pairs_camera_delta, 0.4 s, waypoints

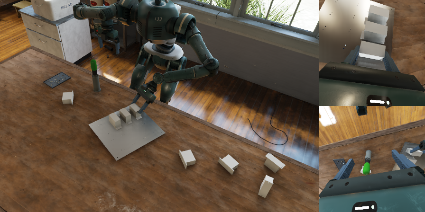R -293 -337 1533, -6 73 68, 86 38 -34, 110. L -130 9 1493, -60 79 15, -62 -57 55, 66. Base. Camera 1091, 5 -73 -68

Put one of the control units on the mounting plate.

R: position x=+0 y=+0 z=+0 | L: position x=+0 y=+3 z=+3 rotation rx=-0.3 ry=+0.2 rz=-0.3 grip=-10
